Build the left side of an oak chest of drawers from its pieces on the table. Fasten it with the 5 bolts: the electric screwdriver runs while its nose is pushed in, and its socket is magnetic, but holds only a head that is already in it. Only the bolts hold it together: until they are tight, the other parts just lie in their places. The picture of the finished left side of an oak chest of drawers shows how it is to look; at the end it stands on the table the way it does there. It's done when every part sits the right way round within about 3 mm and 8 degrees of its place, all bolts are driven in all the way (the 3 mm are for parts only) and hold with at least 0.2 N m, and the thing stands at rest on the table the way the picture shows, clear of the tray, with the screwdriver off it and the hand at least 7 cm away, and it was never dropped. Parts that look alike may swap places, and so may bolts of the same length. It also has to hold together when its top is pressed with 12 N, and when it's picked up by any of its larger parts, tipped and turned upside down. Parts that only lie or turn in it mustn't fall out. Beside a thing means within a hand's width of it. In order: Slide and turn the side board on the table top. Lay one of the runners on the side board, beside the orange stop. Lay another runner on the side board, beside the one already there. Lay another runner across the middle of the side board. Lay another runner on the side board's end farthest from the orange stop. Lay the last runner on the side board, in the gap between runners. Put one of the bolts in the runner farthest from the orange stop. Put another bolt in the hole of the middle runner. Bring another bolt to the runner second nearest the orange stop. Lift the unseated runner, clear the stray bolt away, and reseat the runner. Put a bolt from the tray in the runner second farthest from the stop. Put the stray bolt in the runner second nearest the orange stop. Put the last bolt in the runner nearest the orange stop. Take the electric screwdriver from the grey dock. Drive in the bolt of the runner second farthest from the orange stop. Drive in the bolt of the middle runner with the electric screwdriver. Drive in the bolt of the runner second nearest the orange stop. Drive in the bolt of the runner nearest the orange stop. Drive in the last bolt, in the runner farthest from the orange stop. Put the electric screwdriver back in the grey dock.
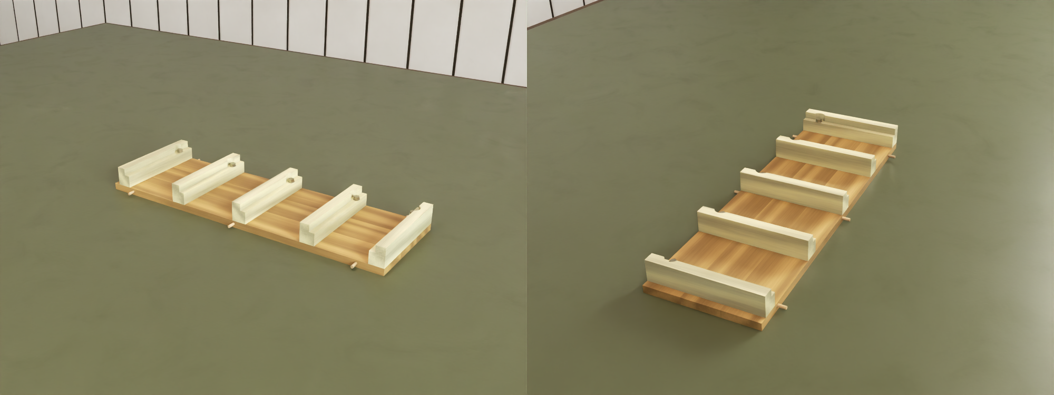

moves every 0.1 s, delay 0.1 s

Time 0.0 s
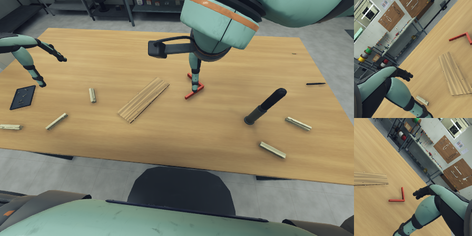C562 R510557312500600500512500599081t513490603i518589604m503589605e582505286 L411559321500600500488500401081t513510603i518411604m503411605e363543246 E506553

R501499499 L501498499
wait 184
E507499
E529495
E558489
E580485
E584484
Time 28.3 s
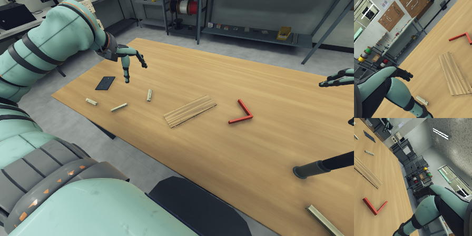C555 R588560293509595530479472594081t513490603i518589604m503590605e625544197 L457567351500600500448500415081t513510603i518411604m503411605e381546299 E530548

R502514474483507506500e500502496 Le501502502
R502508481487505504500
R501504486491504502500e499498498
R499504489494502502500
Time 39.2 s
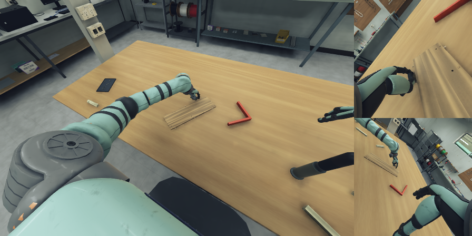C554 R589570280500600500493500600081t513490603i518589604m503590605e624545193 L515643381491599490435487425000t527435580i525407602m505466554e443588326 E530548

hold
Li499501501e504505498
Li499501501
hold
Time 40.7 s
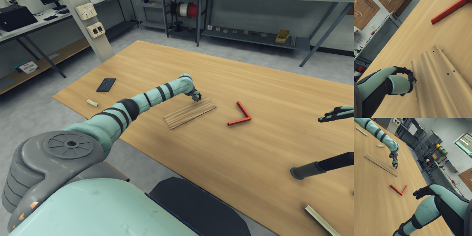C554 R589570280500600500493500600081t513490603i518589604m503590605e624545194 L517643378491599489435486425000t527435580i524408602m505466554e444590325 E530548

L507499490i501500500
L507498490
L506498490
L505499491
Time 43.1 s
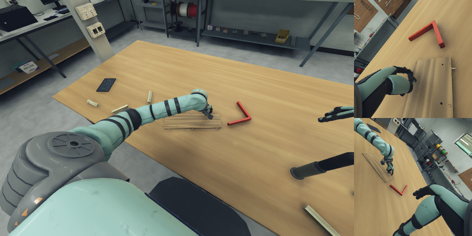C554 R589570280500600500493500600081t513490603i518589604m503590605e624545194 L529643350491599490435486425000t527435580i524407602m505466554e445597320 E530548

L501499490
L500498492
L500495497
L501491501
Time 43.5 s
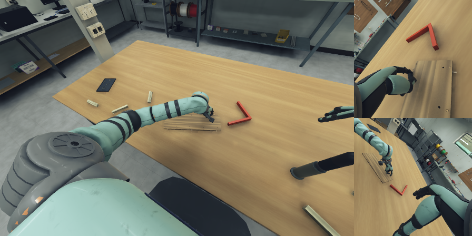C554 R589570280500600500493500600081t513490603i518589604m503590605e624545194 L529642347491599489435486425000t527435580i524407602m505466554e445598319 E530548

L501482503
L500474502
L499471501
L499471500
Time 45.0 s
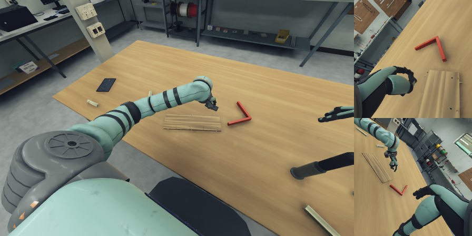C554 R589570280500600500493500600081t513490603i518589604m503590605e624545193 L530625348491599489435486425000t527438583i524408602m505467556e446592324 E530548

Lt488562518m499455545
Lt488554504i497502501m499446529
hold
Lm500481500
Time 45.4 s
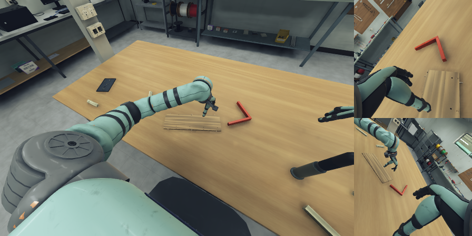C554 R589570280500600500493500600081t513490603i518589604m503590605e624545193 L530625348491599489435486425078t514505605i518410604m504417606e446592324 E530548

hold
hold
hold
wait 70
B500502500
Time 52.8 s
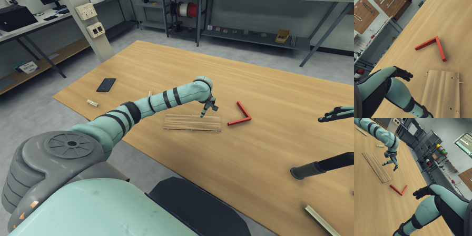C554 R589570280500600500493500600081t513490603i518589604m503590605e624545193 L530625348491599489435486425081t513510603i518411604m504411605e446592324 E530548

B498511500
B496524500
B495537501
B493548501
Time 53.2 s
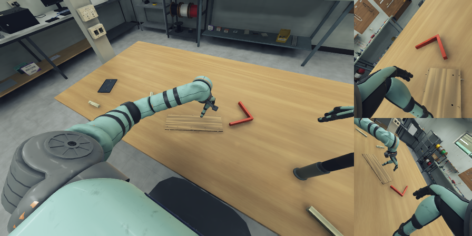C554 R588571280499600500493500600081t513490603i518589604m503590605e622545195 L529625349490599490435486425081t513510603i518411604m504411605e443592325 E530548

B492555501
B492558501
B492557501
B492552501
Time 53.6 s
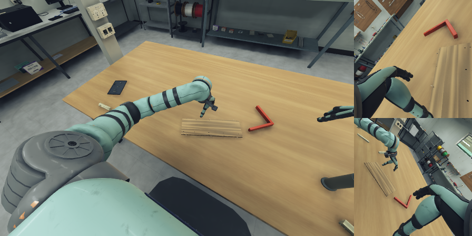C554 R589570280500600500493500600081t513490603i518589604m503590605e625545194 L530625348491599489435486425081t513510603i518411604m504411605e447592323 E530548

B493544501
B495534501
B497521501
hold
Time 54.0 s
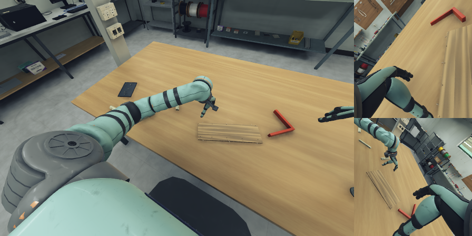C554 R589570280500600500493500600081t513490603i518589604m503590605e626545193 L531625348491599489435486425081t513510603i518411604m504411605e448592323 E530548

hold
hold
hold
hold
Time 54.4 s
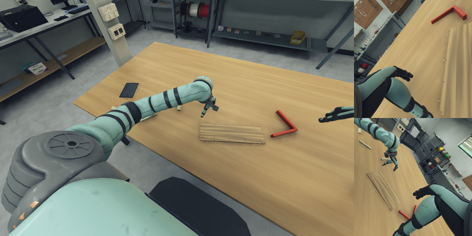C554 R589570280499600500493500600081t513490603i518589604m503590605e624545194 L530625348490599489435486425081t513510603i518411604m504411605e446592324 E530548

hold
hold
hold
hold
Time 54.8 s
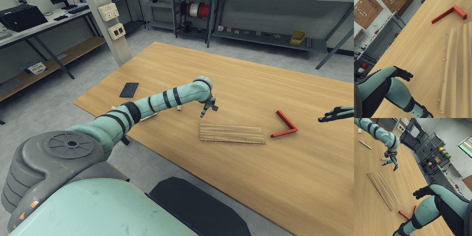C554 R589570280500600500493500600081t513490603i518589604m503590605e625545193 L530625348491599489435486425081t513510603i518411604m504411605e447592324 E530548

hold
hold
hold
hold
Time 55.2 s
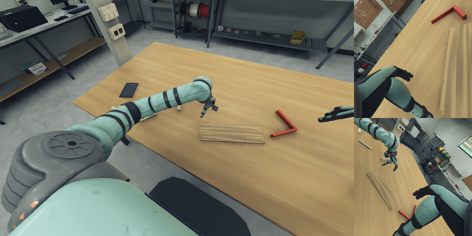C554 R589570280500600500493500600081t513490603i518589604m503590605e624545194 L530625348491599489435486425081t513510603i518411604m504411605e446592324 E530548

hold
hold
hold
L497498501500501500500
L493498503500503499500t500496501i500501500m500502500
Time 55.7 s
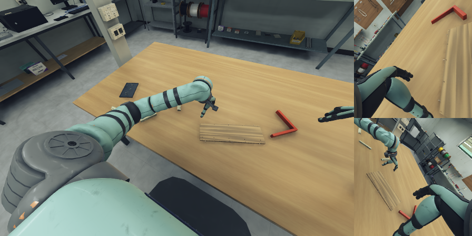C554 R589570280500600500493500600081t513490603i518589604m503590605e624545193 L530625348491599489435486426081t513510603i518411604m504411605e446592324 E530548

L487497508501506499500t500489501i500506501m500507500
L480497514501510499500t500484501i500511501m500513500
L473496518501513498500t499487500i500514500m500513500
L469495522501515497500t499489500i500512500m500512500
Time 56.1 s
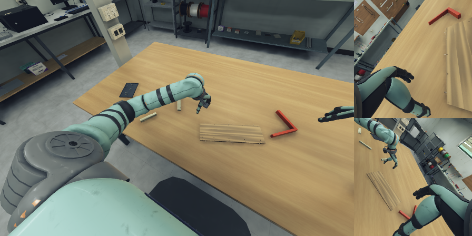C554 R589570280500600500493500600081t513490603i518589604m503590605e624545193 L523625353491599491426487434066t513498605i518420605m504420605e440591324 E530548

L467495524501516497500t500489500i500512500m500512500
L466496523501517497500t500493500i500506500m500511500
L466497522501517497500t500494500i500505500m500505500
L467497523502517497500t500499500i500501500m499500500
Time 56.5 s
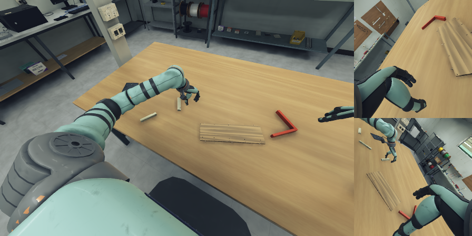C554 R589570280500600500493500600081t513490603i518589604m503590605e625545193 L509623364494600495411492454042t513487605i518432605m504434605e427587324 E530548

L467497524502517497500t501489498i500508499m500502499
L467497523501517498500t502478494i499515497m500507498
L469497522501517498500t502471491i499520496m501511498
L471499522502516498500t499508501i500497501m500500501
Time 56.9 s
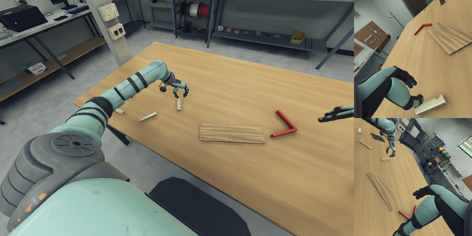C554 R589570280500600500493500600081t513490603i518589604m503590605e625545193 L495623375497600498402497479019t514473602i517443604m503438604e421583324 E530548

L476503518502513498500
L482508512501510499500
L488510507501506500500
L495508502t500503501
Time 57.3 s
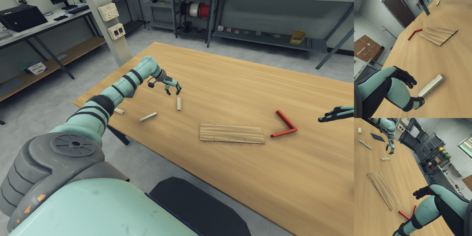C554 R589570280500600500493500600081t513490603i518589604m503590605e625545193 L486626383500600500400500497034t513483604i518438605m503437605e422582324 E530548

L499505500
hold
hold
hold
L499498499
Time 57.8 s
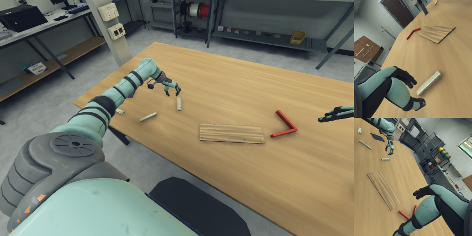C554 R589570280500600500493500600081t513490603i518589604m503590605e625545193 L485628384500600500400500498036t512485605i518437605m503437605e423583324 E530548

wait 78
L501499499500501500500
L503501499
L507505501501501500500
L511510502502502500500
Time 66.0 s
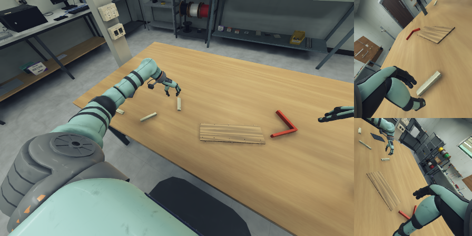C554 R589570280500600500493500600081t513490603i518589604m503590605e625545193 L486628384499600500400499499036t512485605i518437605m503437605e423583324 E530548

L513515503502502500500
L514517504502502500500
L512517504502502500500
L508516503
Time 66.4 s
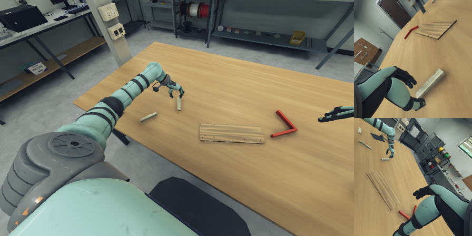C554 R589570280500600500493500600081t513490603i518589604m503590605e625545193 L491635386500600502400500502036t512485605i518437605m503437605e431586325 E530548

L504513502
L502510500
L500506499
L499504499
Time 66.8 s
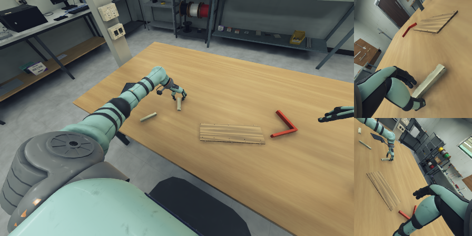C554 R589570280500600500493500600081t513490603i518589604m503590605e624545193 L494642387500600503400500503036t512485605i518437605m503436605e436588325 E530548

hold
L500499499
Lt500495500i500503500m500503500
Lt500494500i500505500m500505500
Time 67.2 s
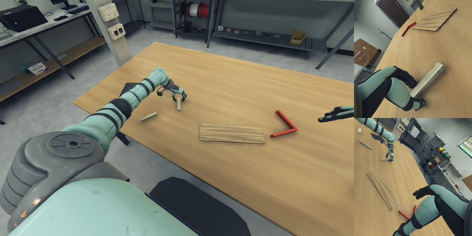C554 R589570280500600500493500600081t513490603i518589604m503590605e625545193 L494643387500600503400500503036t512485605i518437605m503437605e437588325 E530548

Lt500494500
Lt500495500i500505500m500505500
Lt500495500i500505500m500505500
Lt500495500i500505500m500505500
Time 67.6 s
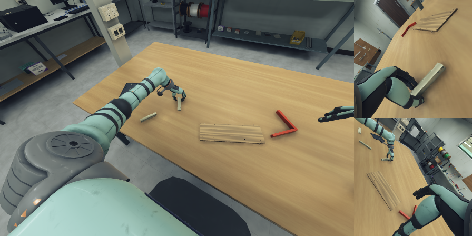C554 R589570280500600500493500600081t513490603i518589604m503590605e625545193 L494643387500600503400500503023t513478605i518443605m503443605e437588325 E530548

Lt500495500i500505500m500505500
Lt500494500i500505500m500505500
Lt500499500i500505500m500501500
Lt500496498i500502499m500501499
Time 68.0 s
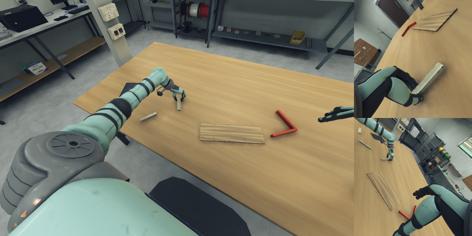C554 R589570280500600500493500600081t513490603i518589604m503590605e625545194 L494643387500600503400499503017t513476605i518447606m503447606e437588325 E530548

Lt501491497i500504498m500502498
L499499499t501487496i500506497m500504498
Li500507498
hold
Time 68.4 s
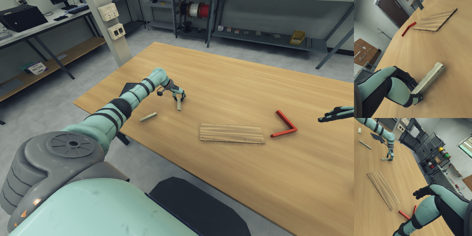C554 R589570280500600500493500600081t513490603i518589604m503590605e624545193 L494643387500600503400500503015t513474604i518447605m503447605e437588325 E530548

hold
Li499507498
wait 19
Lt500489497
hold
hold
hold
hold
hold
hold
hold
hold
hold
hold
hold
Lt501489497
hold
hold
hold
hold
hold
L500498499
L500495499
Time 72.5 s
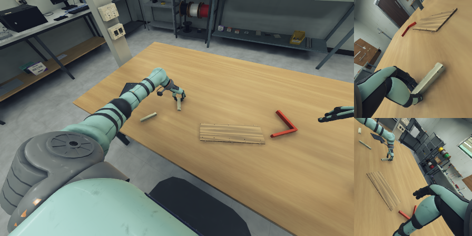C554 R589570280500600500493500600081t513490603i518589604m503590605e624545193 L494643387500600503400500503015t512475604i517447605m503447605e437588325 E530548

L500491499
L499485498
R499499500t500502501i500498501m500498500 L500479497
R496500502501498502500t500507501i500493501m500492500 L503474494499501499500
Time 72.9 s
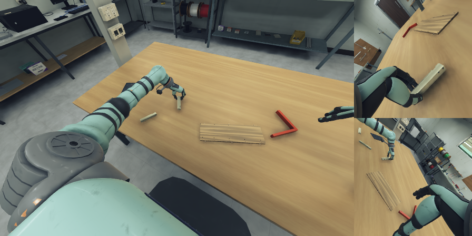C554 R589570280500600500493500600081t513490603i518589604m503589605e625545194 L494637386499600504400499503015t512475604i517447605m503447605e434587326 E530548

R492501505503496504500t500511501i500489501m500488500 L506472491497502497500
R489502510505493506500t500513500i500488500m500488500 L510474485496502494500
R485503515506491508500t500512500i500489500m500488500 L515478479495503492500
R481504517507489509500t500512500i500489500m500488500 L518480478494504491500
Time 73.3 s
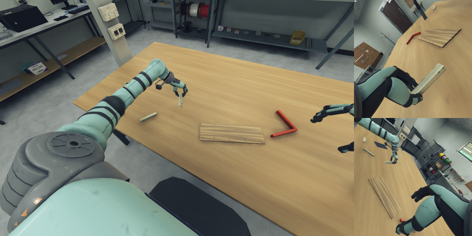C554 R585571284492600505485494599062t513502604i518576605m503577605e625549196 L498628381506600499400506505015t512475604i517447605m503447605e431585326 E530548

R480505518508488510500t500505500i500498500m500498500 L519482478493504490500
R480505519508489510500t501517498i500490499m500495499 L520483476493504490500
R481504519508489510500t502531493i499480497m500491498 L520482475493504490500
R480505520508488510500t504542485i499471493m500484497 L521482475493504490500
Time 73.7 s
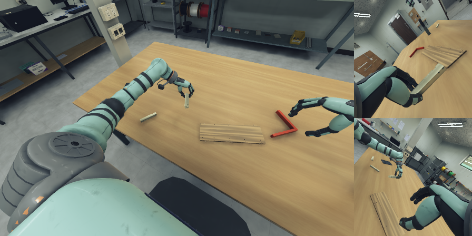C554 R576574293476596513470480593039t513516604i518566605m504569605e624561203 L507620371519597489403520510015t512475604i517447605m503447605e430587324 E530548

R479505520508488510500t499492502i500502501m500498501 L521483475493504490500
R479506520508488511500t498478505e484535523 L521484475493504490500
R480506520508489511500i501515503 L521484475493504490500i500507498
R480506520508489510500 L521483476493504490500
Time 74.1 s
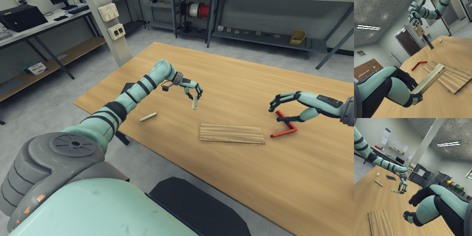C554 R566577303458589518458463583029t513521604i517561605m503564605e619575213 L517613359532592477407535513015t512475604i517447605m503447605e431590323 E530548

R480507520508488510500t500496500 L520482476493504490500
R480507521508489510500 L520482475493504490500
R479507520508489510500 L520483474493504490500
R479506520508489510500 L520483474493504490500
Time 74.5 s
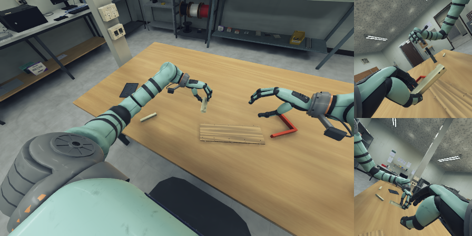C554 R557580313441579519451447569038t513514604i518565605m503565605e610587224 L526606348543583465414550513015t512475604i518447605m503447605e435594321 E530548

R480505520508489510500 L520485475493504491500
R480507518507490509500 L517486479494504492500
R479509514505493506500 L514489484496503493500t502489497
R481510509503496504500 L509492489
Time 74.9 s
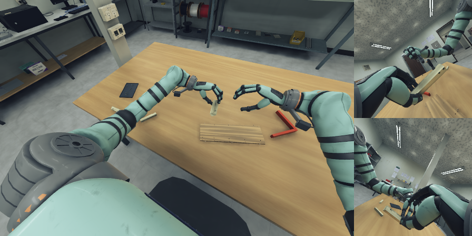C554 R548584322428567516449433554038t513514604i518565605m503565605e598594235 L535599338551573455422562513015t512475604i518447605m503447605e439598318 E530548

R484510505502498502500 L504495494499501498500
R488508502
R493504501 L500498498499500499500
R497501500
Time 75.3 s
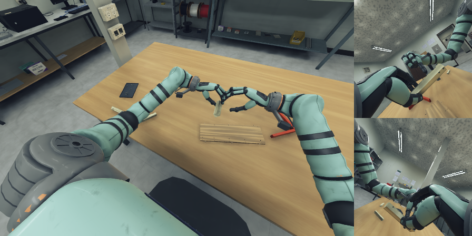C554 R542588325426565515449430551038t513514604i518565605m503565605e592597239 L537598336552571453424564513015t513475604i518447605m503447605e442599318 E530548

Lt501489497
hold
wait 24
Lt500489497
hold
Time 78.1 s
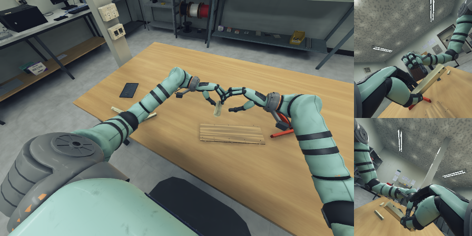C554 R541588325426565516449430551038t513514604i518565605m503565605e592597239 L537598336553571453425565512015t513475604i518447605m503447605e441599317 E530548

hold
R499500498 Lt501489497i499507498
R498501499501499500500
R496502499502498500500
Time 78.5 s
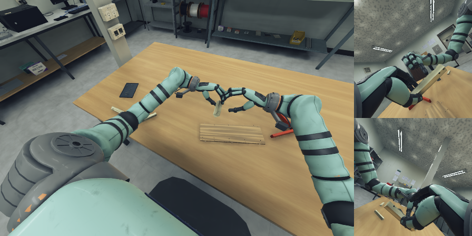C554 R541589325426565516449430551038t513514604i518565605m503565605e592598239 L537598336553571453425565512015t512475604i517447605m503447605e441599317 E530548

R493505499503498500500
R491508500503497500500
R490508501503497500500
R490507500
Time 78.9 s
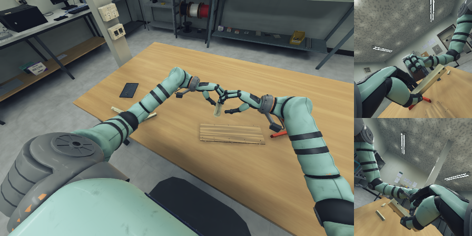C554 R538592325425564515447428546038t513514604i518565605m503565605e589599240 L537598336553571453425565512015t512475604i517447605m503447605e441599317 E530548

R492506500501499500500
R494504500
R497502499
hold
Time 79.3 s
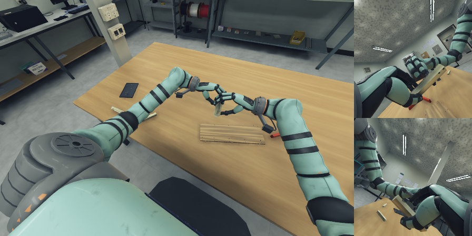C554 R535595326425564515447427544038t513514604i518565605m503565605e586600241 L537598336553571453425565512015t512475604i517447605m503447605e441599317 E530548

hold
Rt500503500i500497500m500497500
Rt500505500i500495500m500495500
Rt500505500i500495500m500495500
Rt500504500i500495500m500495500
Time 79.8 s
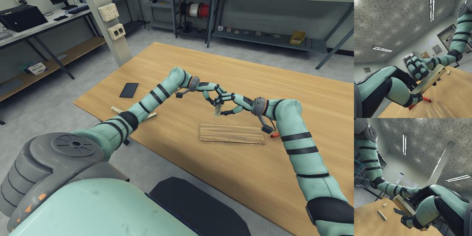C554 R534595326425564515447427544032t513517604i518561605m504562605e586601241 L537598336553571453425565512015t512475604i517447605m503447605e441599317 E530548

Rt500504500i500494500m500495500
Ri500494500m500495500
Rt500503500i500494500m500495500
R499499499t500504500i500494500m500495500
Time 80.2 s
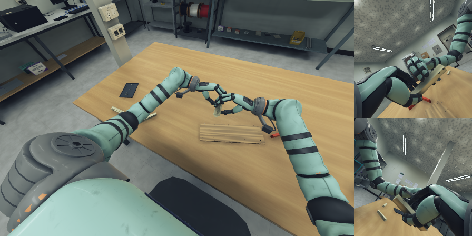C554 R535595326425564515447427544021t513521604i518555606m504556605e586601241 L537598336553571453425565512015t512475604i517447605m503447605e441599317 E530548

Ri500494500m500495500
Rt500504500i500494500m500495500
Rt500504500i500494500m500494500 Lt502489497
Rt500499500i500499500m500494500
